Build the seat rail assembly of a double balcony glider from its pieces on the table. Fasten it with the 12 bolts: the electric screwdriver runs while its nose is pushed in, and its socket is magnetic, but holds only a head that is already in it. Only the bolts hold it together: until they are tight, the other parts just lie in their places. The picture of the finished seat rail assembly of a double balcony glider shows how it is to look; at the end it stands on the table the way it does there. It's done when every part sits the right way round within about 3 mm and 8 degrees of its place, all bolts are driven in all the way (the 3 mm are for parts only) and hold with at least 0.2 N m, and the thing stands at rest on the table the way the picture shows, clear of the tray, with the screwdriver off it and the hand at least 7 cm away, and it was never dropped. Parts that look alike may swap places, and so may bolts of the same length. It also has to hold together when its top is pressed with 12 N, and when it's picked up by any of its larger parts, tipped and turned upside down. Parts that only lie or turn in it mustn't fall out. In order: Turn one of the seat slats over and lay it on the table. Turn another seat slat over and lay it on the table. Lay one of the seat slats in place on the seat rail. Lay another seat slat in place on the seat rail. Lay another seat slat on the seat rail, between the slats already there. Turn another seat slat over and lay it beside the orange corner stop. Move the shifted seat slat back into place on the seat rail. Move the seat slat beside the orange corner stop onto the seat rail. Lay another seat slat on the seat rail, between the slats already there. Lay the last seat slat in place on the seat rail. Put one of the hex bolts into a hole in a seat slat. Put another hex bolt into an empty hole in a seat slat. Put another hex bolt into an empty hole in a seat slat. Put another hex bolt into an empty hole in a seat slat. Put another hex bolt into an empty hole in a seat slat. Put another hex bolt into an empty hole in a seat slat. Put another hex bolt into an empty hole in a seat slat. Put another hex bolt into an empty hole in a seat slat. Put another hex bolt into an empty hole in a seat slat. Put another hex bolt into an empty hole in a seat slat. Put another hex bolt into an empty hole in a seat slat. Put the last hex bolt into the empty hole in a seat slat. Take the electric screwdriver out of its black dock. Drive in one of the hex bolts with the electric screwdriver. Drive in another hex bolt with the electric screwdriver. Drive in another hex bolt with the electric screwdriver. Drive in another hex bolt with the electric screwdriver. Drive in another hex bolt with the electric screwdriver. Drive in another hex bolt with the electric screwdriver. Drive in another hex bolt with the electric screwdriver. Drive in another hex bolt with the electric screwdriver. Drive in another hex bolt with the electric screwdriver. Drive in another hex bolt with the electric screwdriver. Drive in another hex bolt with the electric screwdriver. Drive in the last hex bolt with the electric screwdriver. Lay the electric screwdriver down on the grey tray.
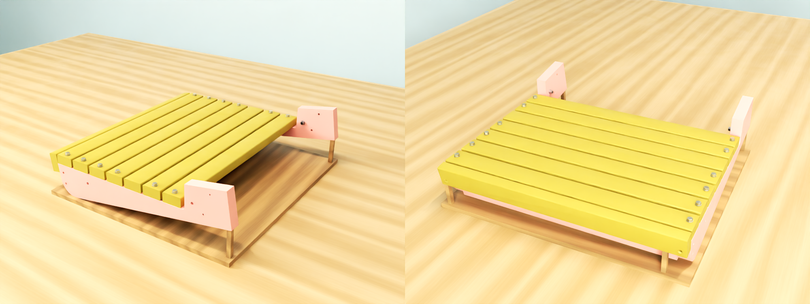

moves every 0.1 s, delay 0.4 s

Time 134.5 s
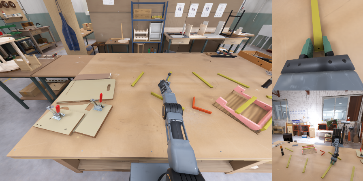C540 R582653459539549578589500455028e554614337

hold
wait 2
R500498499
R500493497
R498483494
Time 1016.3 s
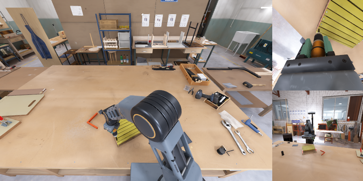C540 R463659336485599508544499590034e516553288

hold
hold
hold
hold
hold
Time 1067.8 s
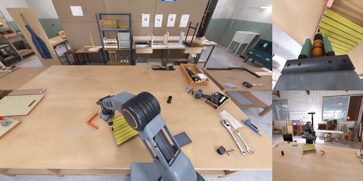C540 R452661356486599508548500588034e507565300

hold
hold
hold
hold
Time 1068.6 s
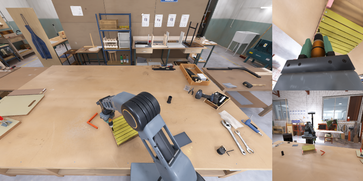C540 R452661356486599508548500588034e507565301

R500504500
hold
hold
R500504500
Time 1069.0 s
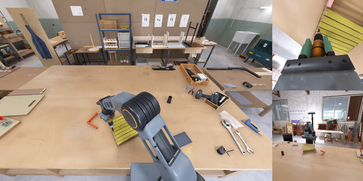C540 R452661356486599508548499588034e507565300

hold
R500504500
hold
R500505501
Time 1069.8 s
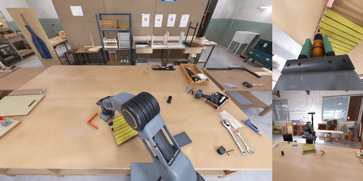C540 R452662356486599508548500588034e507565301

hold
R500499500
hold
hold
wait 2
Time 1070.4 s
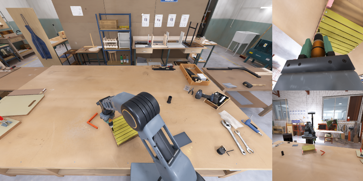C540 R452661356486599508548500588034e507565300

hold
hold
R500501500
R500500500
R500499500
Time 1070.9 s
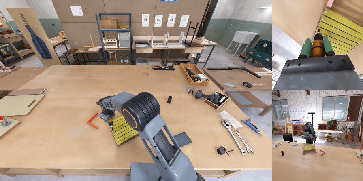C540 R452661356486599508548500588034e507565300

hold
hold
hold
hold
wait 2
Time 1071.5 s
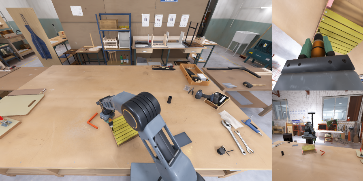C540 R452661356486599508548500588034e507565300

hold
hold
hold
hold
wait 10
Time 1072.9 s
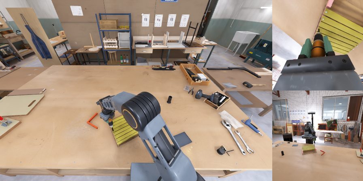C540 R452661356486599508548500588034e507565300

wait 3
R500498500
R500496501
R499491503501501501500
R497486507
R494486513
R491487518500501500500
R489489522500502500500
R489490524
R490494524500501500500
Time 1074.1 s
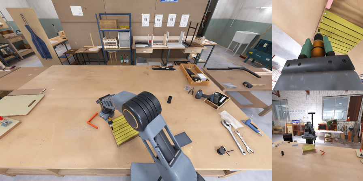C540 R451657358485598509549499587034e508565301

R491497522
R493499516500501500500
R495499510
hold
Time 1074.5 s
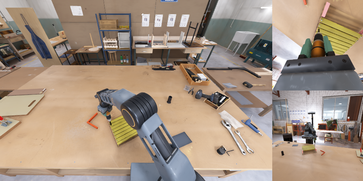C540 R447653368486599509551499586034e505571306

R500499501
hold
hold
hold
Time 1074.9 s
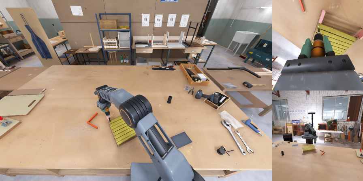C540 R444653374486599509552500586034e503576309

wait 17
R500499500
R498503501
R495507502500501500500
R494509503
R496508502500500500500
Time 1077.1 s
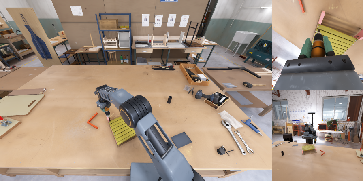C540 R444653374486599509552499586034e503576309

R498506501
hold
R500501500
R501501500
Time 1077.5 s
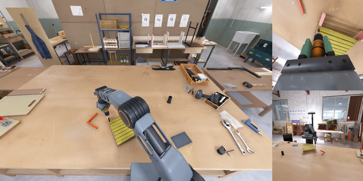C540 R442657375486599509552500585034e501580310

R501501500
R501501500
R500503500
R500504500
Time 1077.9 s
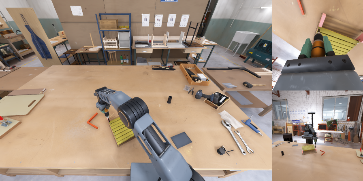C540 R441658376486599509552500585034e501581311

R500506500
R500506500
hold
hold
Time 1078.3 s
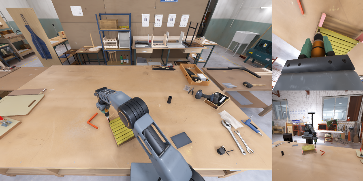C540 R441659376486599509552499585034e501581311

R499500499
R500499500
R500500500
R500500500
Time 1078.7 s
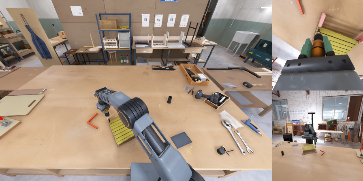C540 R441660376486599509552499585034e500582311

hold
hold
hold
hold
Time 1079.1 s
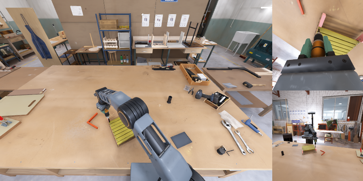C540 R441659376486599509552499585034e501581311

hold
hold
hold
hold
hold
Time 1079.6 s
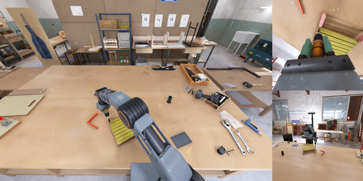C540 R441659376486599509552499585034e501581311

hold
hold
hold
hold
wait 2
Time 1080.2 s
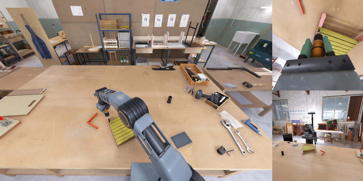C540 R441659376486599509552499585034e501581311

hold
R500501500
R500502501
R500504501
R500504501
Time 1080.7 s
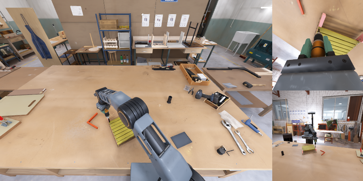C540 R441659376486599509552499585034e501581311

R500504500
hold
hold
hold
hold
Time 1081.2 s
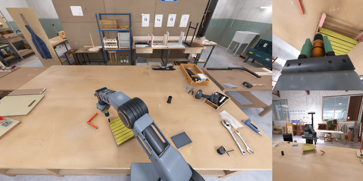C540 R441660376486599509552500585034e500582311

hold
R500504500
hold
hold
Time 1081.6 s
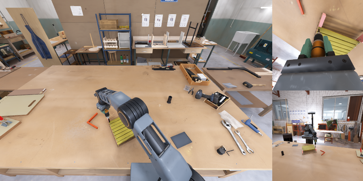C540 R441660376486599509552500585034e500582311

hold
hold
hold
hold
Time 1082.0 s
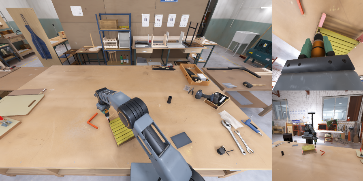C540 R441660376486599509552500585034e500582311

hold
R500504501
hold
R500504500
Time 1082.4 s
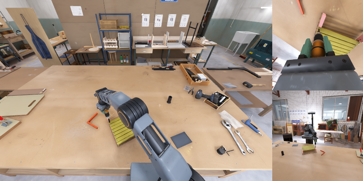C540 R441660376486599509552500585034e500582311

hold
hold
hold
R500504500
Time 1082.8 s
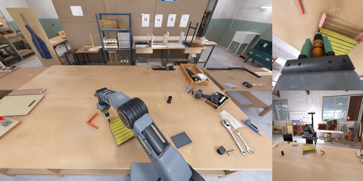C540 R441660376486599509552500585034e500582311

hold
hold
hold
hold
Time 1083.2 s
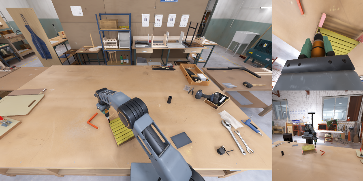C540 R441660376486599509552500585034e500582311

hold
R500504500
hold
hold
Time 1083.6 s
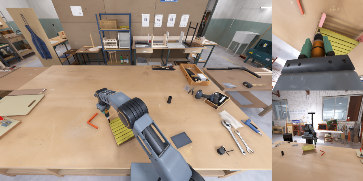C540 R441661376486599509552499585034e500582311

hold
hold
hold
R500504500
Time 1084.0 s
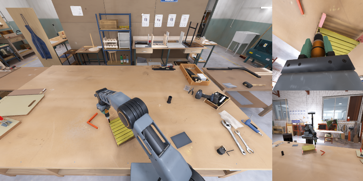C540 R441661376486599509552499585034e500582311

hold
hold
hold
hold
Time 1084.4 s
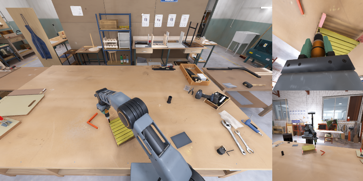C540 R441661376486599509552499585034e500582311

hold
R500504500
hold
hold
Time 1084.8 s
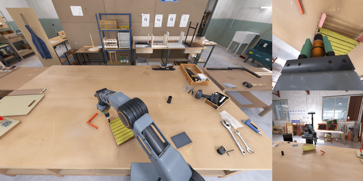C540 R441661376486599509552499585034e500582311

hold
R500504500
hold
R500504500
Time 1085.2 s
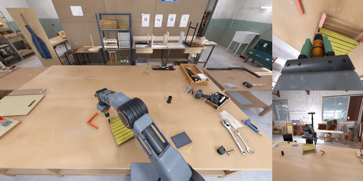C540 R441661376486599509552499585034e500582311

hold
R500504500
hold
R500505500
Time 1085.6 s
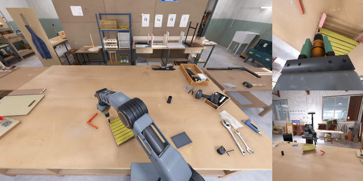C540 R441661376486599509552499586034e500582311

hold
hold
R500505500
hold
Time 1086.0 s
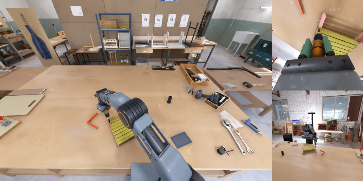C540 R441662376486599509552499585034e500582312

R500506500
hold
R500506501
hold
R500507500
R500507500
hold
